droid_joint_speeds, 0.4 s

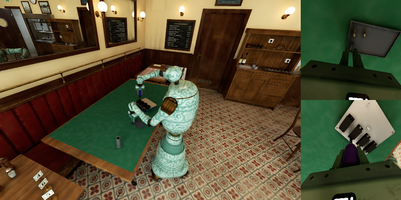R joints 107 39 -112 83 -107 90 -105, 552 -250 205, 0 0 -100, -87 -50 0, 37. L joints 31 -10 -18 83 52 -140 144, 477 80 35, 0 0 -100, -94 34 0, 13. Torso joints 329. Base. Camera -81 1052 996, 30 -80 -52, -93 -37 4

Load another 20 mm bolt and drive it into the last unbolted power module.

[-0.04, 0.00, 0.00, 0.00, -0.01, -0.04, 0.03, 0.75, 0.00, 0.03, -0.04, -0.04, -0.02, 0.09, -0.05, 0.89, 0.000, 0.000, 0.000, 0.000]
